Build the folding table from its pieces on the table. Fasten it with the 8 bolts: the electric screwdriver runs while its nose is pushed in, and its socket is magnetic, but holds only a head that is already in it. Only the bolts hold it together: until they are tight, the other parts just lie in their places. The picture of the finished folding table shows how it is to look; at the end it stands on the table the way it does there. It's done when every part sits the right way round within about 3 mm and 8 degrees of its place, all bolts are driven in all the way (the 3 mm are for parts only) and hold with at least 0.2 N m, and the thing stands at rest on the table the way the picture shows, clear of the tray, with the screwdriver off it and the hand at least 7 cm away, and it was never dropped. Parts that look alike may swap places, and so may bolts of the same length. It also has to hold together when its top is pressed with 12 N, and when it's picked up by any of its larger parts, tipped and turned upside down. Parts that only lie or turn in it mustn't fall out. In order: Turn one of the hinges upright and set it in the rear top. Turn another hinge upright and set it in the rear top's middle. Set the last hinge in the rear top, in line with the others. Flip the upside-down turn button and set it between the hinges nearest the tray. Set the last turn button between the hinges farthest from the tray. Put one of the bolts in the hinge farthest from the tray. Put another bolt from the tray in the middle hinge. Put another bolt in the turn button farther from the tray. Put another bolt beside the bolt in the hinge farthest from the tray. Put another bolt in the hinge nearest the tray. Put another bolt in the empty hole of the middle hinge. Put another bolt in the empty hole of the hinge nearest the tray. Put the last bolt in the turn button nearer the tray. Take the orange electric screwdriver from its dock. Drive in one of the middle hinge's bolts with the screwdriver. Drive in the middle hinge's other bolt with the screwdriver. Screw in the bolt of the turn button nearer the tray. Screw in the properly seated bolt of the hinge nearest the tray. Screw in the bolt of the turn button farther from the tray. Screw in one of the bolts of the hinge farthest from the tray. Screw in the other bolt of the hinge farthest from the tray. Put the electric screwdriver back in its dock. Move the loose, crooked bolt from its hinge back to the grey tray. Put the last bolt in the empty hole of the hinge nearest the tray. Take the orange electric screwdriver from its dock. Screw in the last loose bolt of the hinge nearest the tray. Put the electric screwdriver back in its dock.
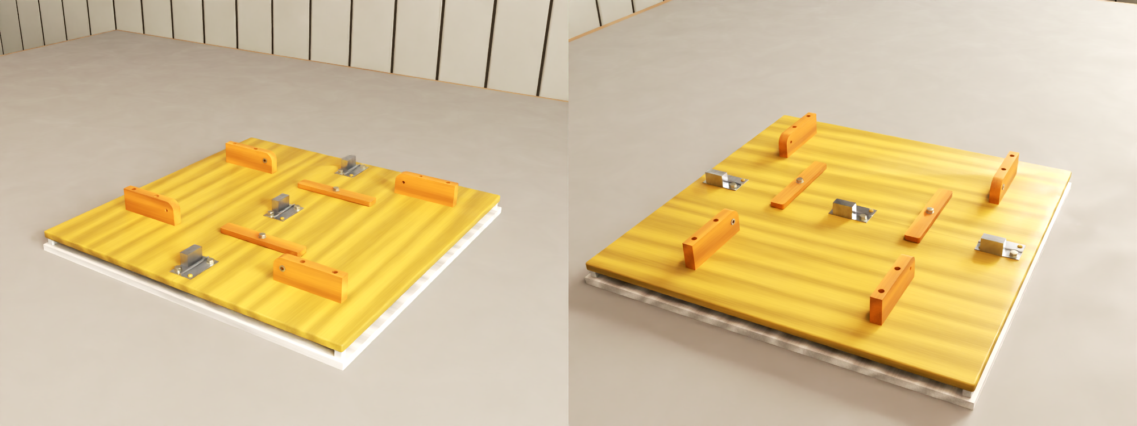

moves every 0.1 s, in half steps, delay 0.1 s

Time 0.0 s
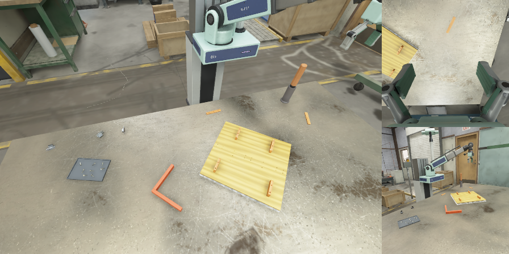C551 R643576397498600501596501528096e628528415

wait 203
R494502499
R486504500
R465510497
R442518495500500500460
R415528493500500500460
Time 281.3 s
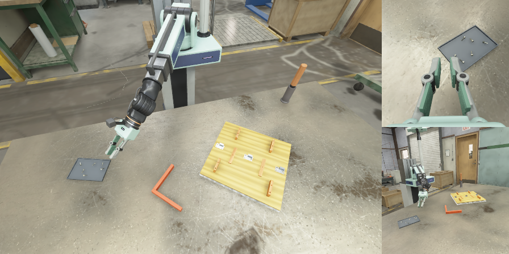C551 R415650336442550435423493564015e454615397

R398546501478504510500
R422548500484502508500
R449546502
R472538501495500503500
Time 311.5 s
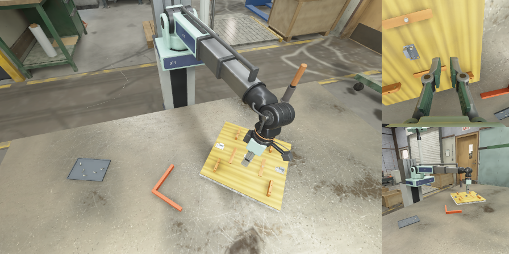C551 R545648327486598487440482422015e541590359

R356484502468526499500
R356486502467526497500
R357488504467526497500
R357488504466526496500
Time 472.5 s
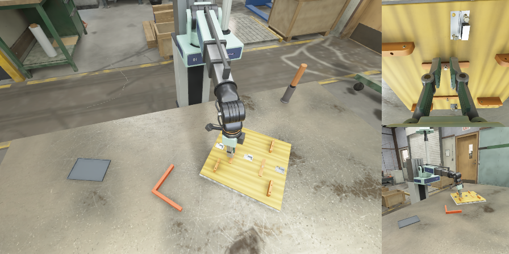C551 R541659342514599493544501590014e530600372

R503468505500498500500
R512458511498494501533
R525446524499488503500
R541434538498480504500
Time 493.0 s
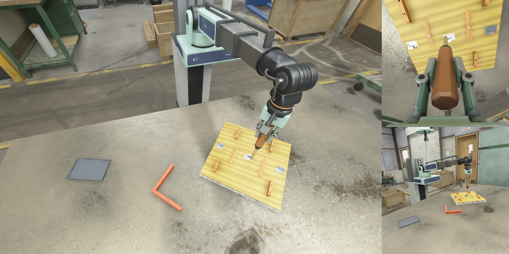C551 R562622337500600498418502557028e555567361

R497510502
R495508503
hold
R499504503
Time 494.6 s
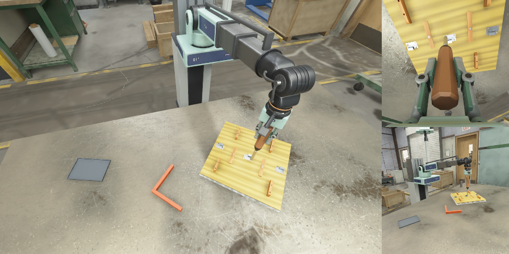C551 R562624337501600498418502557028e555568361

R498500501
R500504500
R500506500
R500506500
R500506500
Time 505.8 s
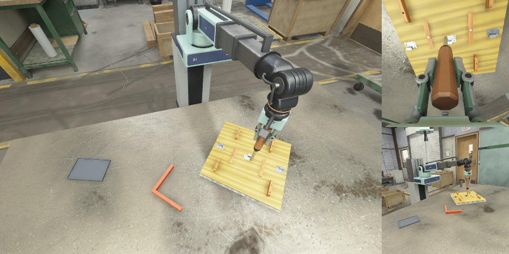C551 R562626337501600498416502554027e555570361

R500498500
R500490500
R500480500
R498470504
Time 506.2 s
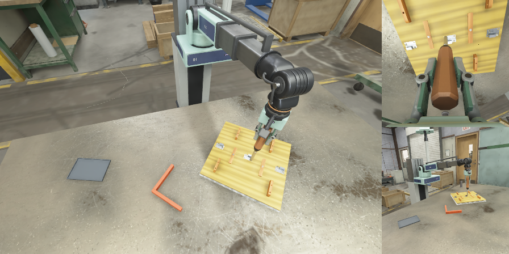C551 R562625337500600498416502554027e555569361

R493460512500502500500
R489470519500504500500
R483484525
R481498526500504500500
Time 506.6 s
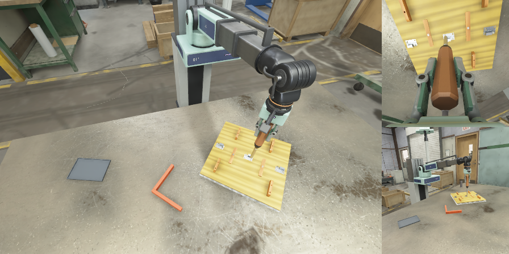C551 R561620338501600498416502555027e553565364

R481508526500504500500
R486510519
R492510513
R496506505
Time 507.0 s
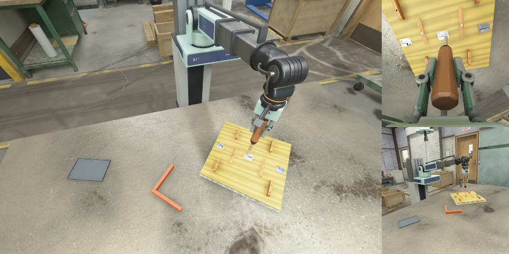C551 R559621342501600498417502556027e551567367

hold
hold
hold
hold
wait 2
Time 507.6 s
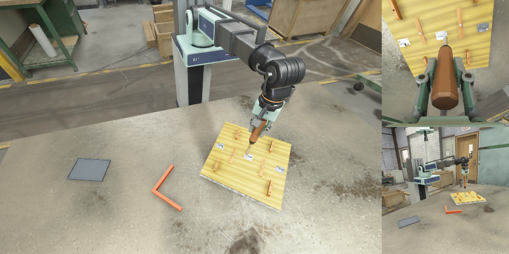C551 R558622343500600498418502557027e551567367

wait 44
R500500500
R502502499
R501506497
R502508499
R501508502
R500508504
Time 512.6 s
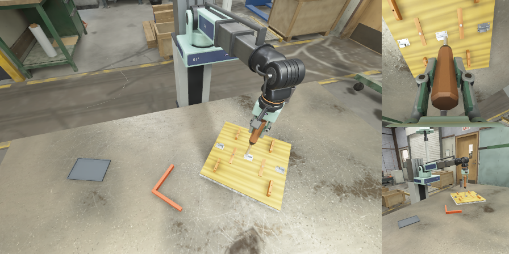C551 R558623342500600498418502557027e551568367

R502506503
hold
R503504501
R502504499
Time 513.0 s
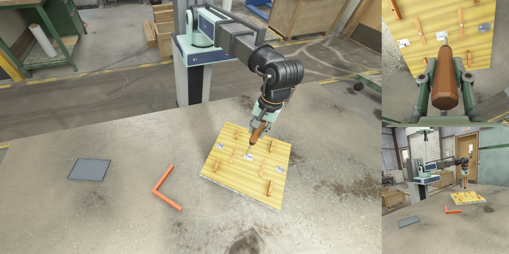C551 R559624343501600497418502557027e551569368

R501502497
R500504496
R498504494
R497504495
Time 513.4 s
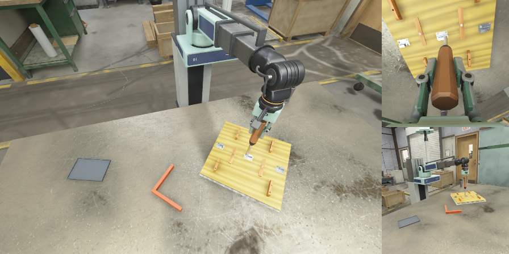C551 R559624342500600498418502557027e551569367

hold
R496502500
R497500502
hold
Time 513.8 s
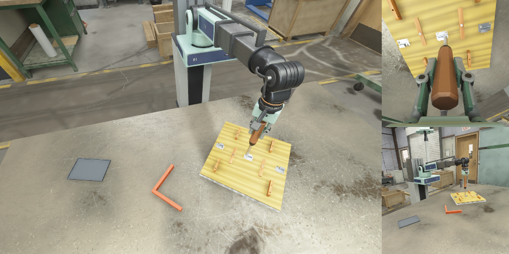C551 R558624342501600498418502557027e551569367

R498498501
hold
R497500499
R498504501
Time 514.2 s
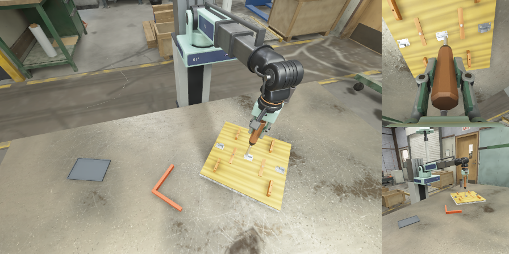C551 R558624342501600498418502557027e551568367

R498506501
R498508501
R497508499
hold
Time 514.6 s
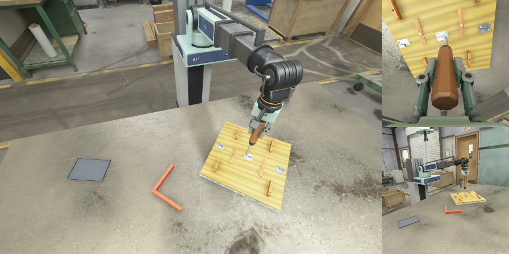C551 R558624342502600497418503557027e550569367

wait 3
R500506500
hold
hold
R500508500
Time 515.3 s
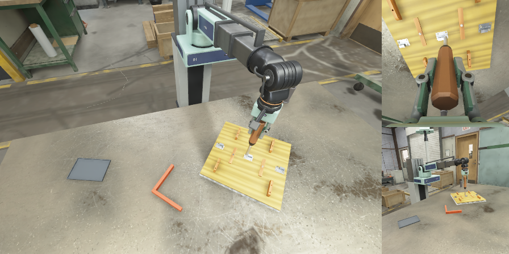C551 R558624342501600497418503557027e551569367

hold
R498510501
hold
hold
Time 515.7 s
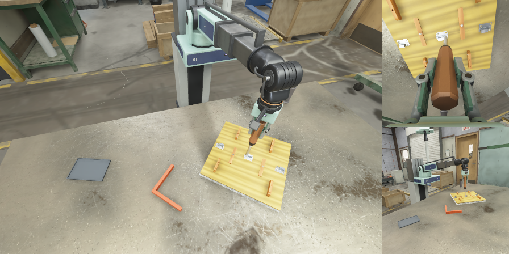C551 R558625342501600497418503557027e551569367

R497508499
R496510498
hold
R498510497
R499510498
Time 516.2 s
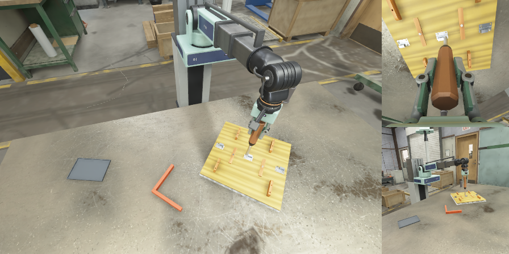C551 R558625342502600498418503557027e550570367

hold
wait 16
R500512500
hold
R498510501
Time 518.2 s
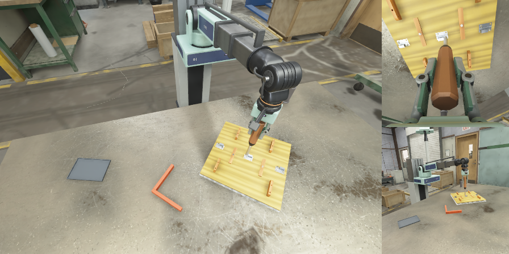C551 R558625342502600498418503557027e551570367

hold
R497510499
hold
R499512498
hold
R499510498
hold
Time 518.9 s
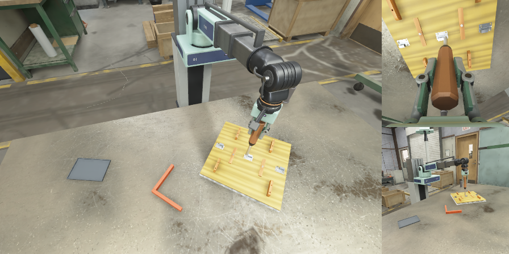C551 R558625342502600498418503557027e550570367

hold
hold
hold
hold
hold
R497512499
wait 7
R499508498
R500502500
R501500502
R504502502
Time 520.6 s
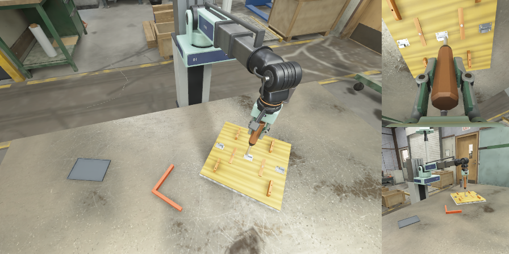C551 R558624342502600498418503557027e551569367

R504504502
R503504498
R502504496
R501504494
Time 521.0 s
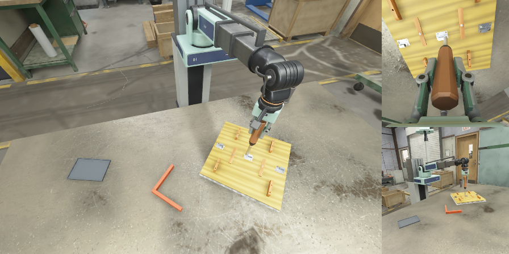C551 R559624342501600498418502557027e551569367

R498506494
R497506495
R494506494
R493506497
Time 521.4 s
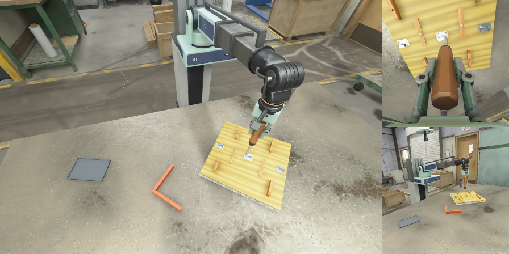C551 R558624342501600499418502557027e551569366

R492506498
hold
R494504502
R495504503
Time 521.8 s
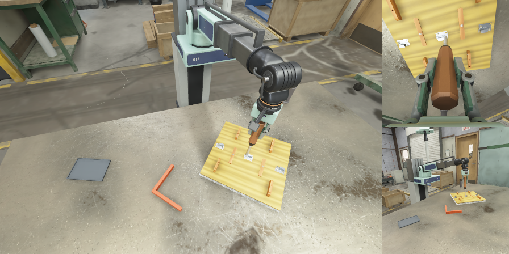C551 R558624342502600498418503557027e550569366

R496504505
R499504506
R500504504
R503504505
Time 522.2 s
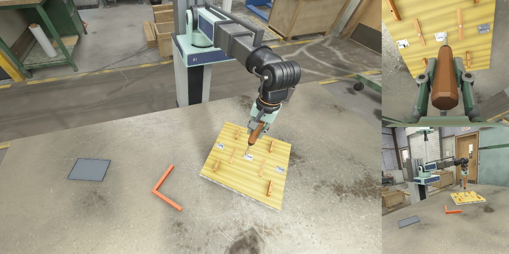C551 R557624343502600497418503557027e550569368

R505504504
R507504503
R506504501
R504504500
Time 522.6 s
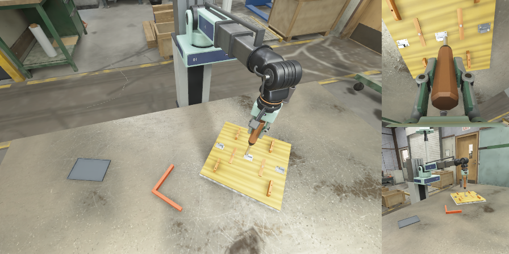C551 R558624343500600497418502557027e551569368

R501502497
R498502497
R498500497
R498498497
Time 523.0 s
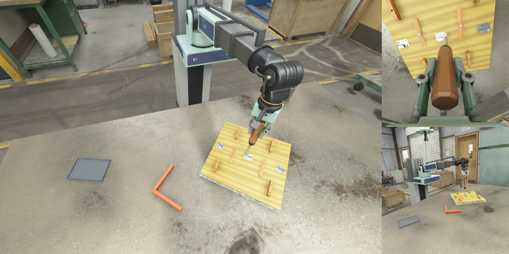C551 R558624342501600498418502557027e551569367

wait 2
R500502500
R500504500
R500508500
R500510500
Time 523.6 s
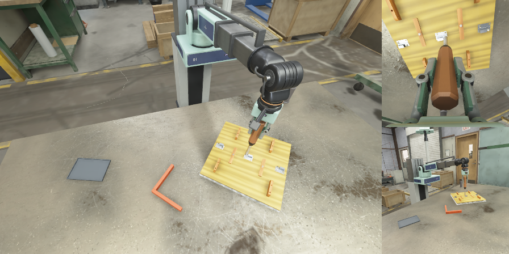C551 R558624342501600498418502557027e551569367

hold
hold
hold
hold
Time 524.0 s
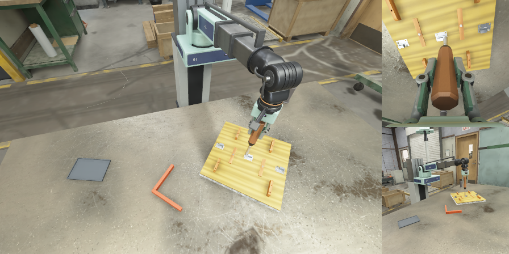C551 R558625342501600498418502557027e551569367

hold
hold
hold
R502508499
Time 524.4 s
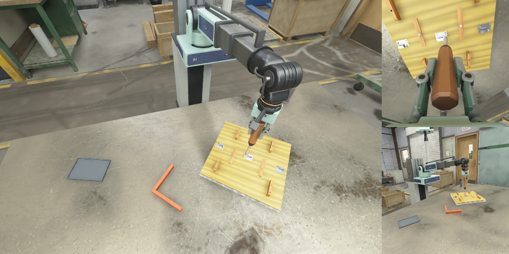C551 R558625342501600498418502557027e551570367

hold
R502508499
R500508500
R498510501
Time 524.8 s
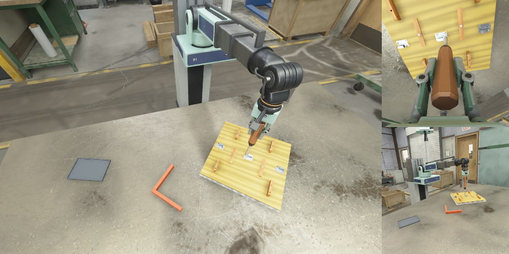C551 R558625342500600498418502557027e551570367

hold
hold
R499508498
R501508497
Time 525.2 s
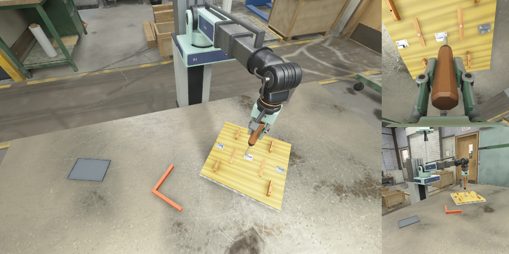C551 R558625342501600498418502557027e551570367

R501510497
hold
hold
hold
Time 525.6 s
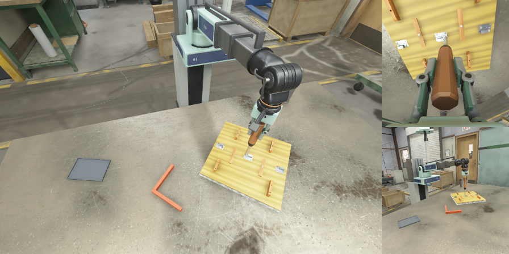C551 R558626342501600498418502557027e551570367

R500510500
hold
hold
hold
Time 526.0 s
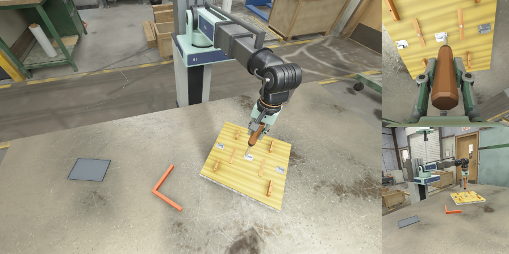C551 R558626342501600498418502557027e551570367

hold
R500510500
hold
hold
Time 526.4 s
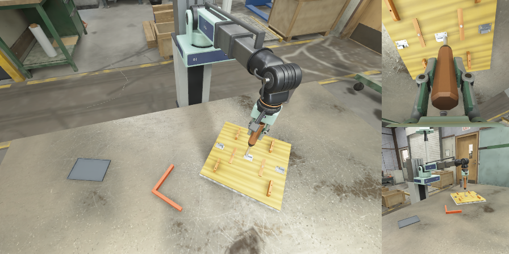C551 R558626342501600498418502557027e551571367

hold
R499510498
hold
hold
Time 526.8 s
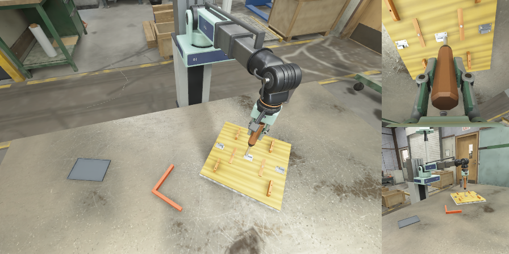C551 R558626342501600498418502557027e551571367

R502510499
hold
hold
R500510500
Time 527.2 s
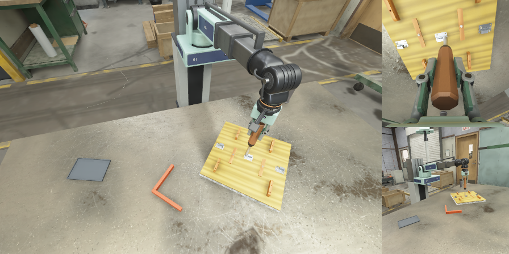C551 R558626342501600498418502557027e551571367

hold
R499510498
hold
R499512498
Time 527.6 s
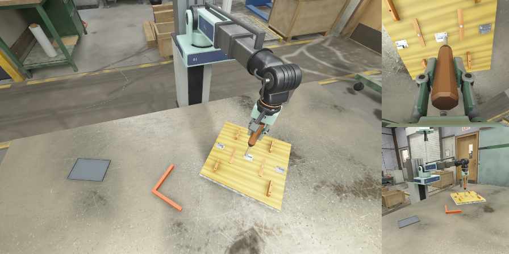C551 R558626342501600498418502557027e551571367

hold
R500510500
hold
hold
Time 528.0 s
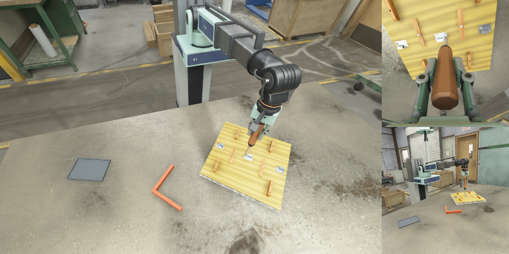C551 R558626342501600498417502556027e551571367

hold
hold
R502512499
hold
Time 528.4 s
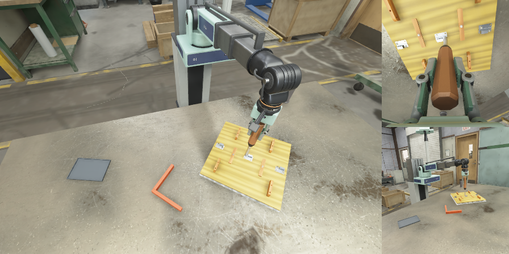C551 R558626342501600498418502556027e551571367

hold
R499510498
hold
hold
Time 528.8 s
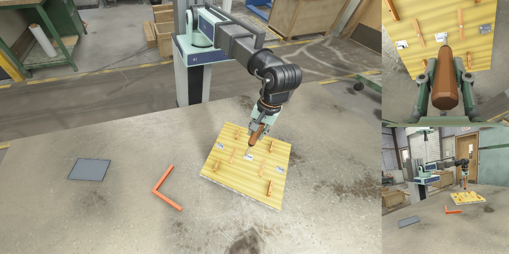C551 R558626342500600498418502557027e551571367

hold
hold
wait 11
R502508499500496500500
R502504499500492500500
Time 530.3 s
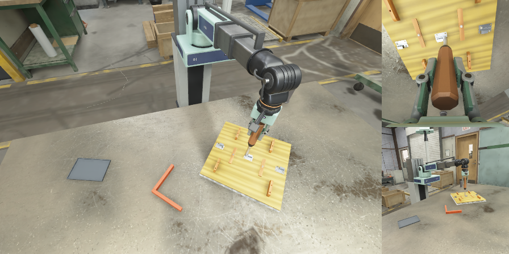C551 R558626342501600498418502556027e551571367

R502502499
R500502500
hold
R500502500
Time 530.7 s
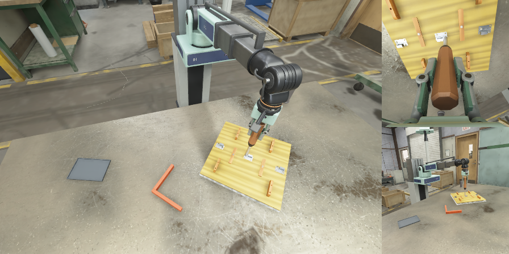C551 R558626342501600498416502554027e551570367

R500498500
R500490500
R500478500
R494466499
